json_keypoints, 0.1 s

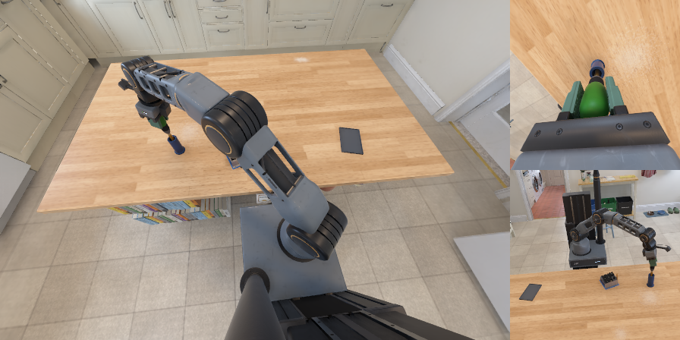R 491 456 191, 9 25 -96, 94 -35 -1, 34. Base. Camera 4 160 654, 47 -5 -88, -11 -99 0
{"arm": {"points": [480.6, 425.9, 306.5, 465.5, 465.6, 191.1, 516.2, 446.6, 190.6]}, "base": [0.0, 0.0, 0.000]}

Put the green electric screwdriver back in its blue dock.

{"arm": {"points": [479.4, 426.3, 284.2, 480.3, 460.1, 168.6, 499.1, 453.0, 168.4]}, "base": [0.1, 0.0, -0.001]}
